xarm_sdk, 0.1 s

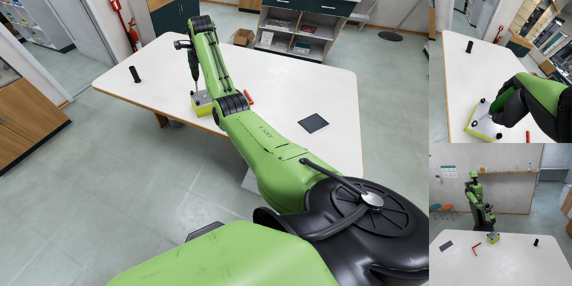R 758 -193 1035, -1 1 -100, 100 -9 -1, 28, tips 15 24 124, 24 67 125, 6 67 125, -10 43 55. Base. Head -22 56. Camera 117 -27 1435, 52 -21 -83, -38 -93 0
arm.set_servo_cartesian([758.0, -193.2, 1034.6, -179.4, -0.4, 84.6])
arm.set_gripper_position(249)
arm.move_thumb(15.1, 24.3, 124.2)
arm.move_index(23.7, 67.4, 125.1)
arm.move_middle(6.3, 67.4, 125.4)
arm.move_ring(-9.9, 42.9, 55.5)
base.move(0.0, 0.0, 0.0)
head.move(-22.1, 56.0)

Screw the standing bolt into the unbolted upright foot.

arm.set_servo_cartesian([757.6, -193.1, 1036.0, -179.4, -0.3, 84.5])
arm.set_gripper_position(117)
arm.move_thumb(17.8, 56.0, 112.4)
arm.move_index(21.3, 50.8, 119.4)
arm.move_middle(5.8, 51.0, 119.0)
arm.move_ring(-9.8, 42.9, 55.4)
base.move(-0.1, 0.0, 0.0)
head.move(-22.0, 55.8)
